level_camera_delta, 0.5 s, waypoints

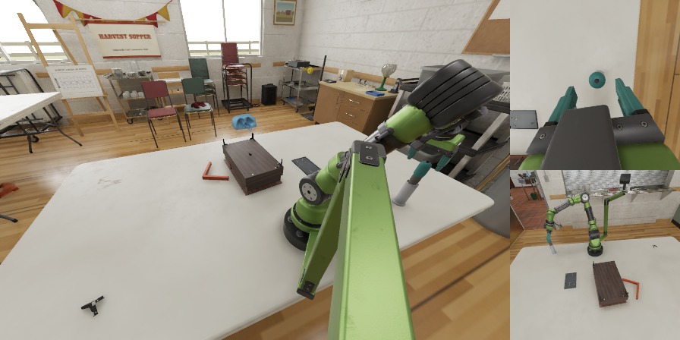R 599 341 508, 32 92 20, 52 0 -85, 74. Camera 561, 0 60 80, 100 0 0

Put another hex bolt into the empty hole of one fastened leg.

R426474571517538502471
